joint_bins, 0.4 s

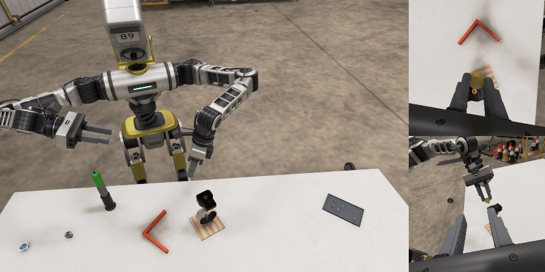R joints 94 71 -74 111 -37 52 -46, 423 -143 474, 21 91 -35, 98 -22 1, 33. L joints 102 36 -96 89 -71 72 -66, 504 90 310, 8 -36 -93, -88 41 -23, 21. Torso joints 450. Base. Camera 1045 -23 944, -72 22 -65, 31 95 -3

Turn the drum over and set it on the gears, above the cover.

128 128 128 129 127 127 130 76 120 89 101 75 110 159 134 0 128 128 128 128
